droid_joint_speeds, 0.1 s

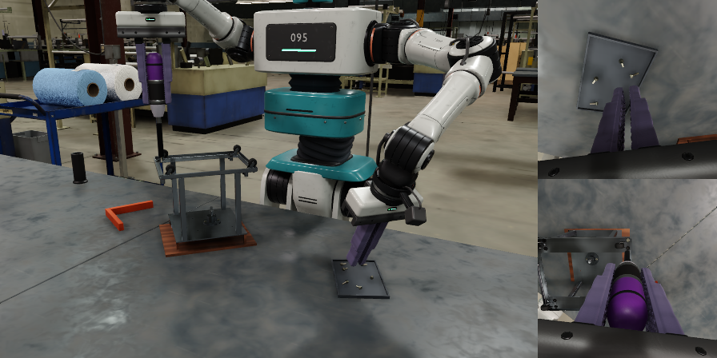R joints 121 13 -120 61 -53 88 0, 560 -118 350, 0 1 -100, 63 -78 0, 33. L joints 83 45 -111 60 -56 75 58, 493 306 64, -23 -36 -91, 80 -60 4, 8. Torso joints 392. Base. Camera 1268 562 459, -83 -48 -29, -50 86 0

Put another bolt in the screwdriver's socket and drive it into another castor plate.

[-0.07, 0.04, -0.02, 0.10, -0.05, -0.11, 0.04, 0.82, -0.14, -0.14, -0.02, -0.22, 0.00, -0.04, 0.03, 0.93, 0.001, 0.000, 0.000, 0.00]
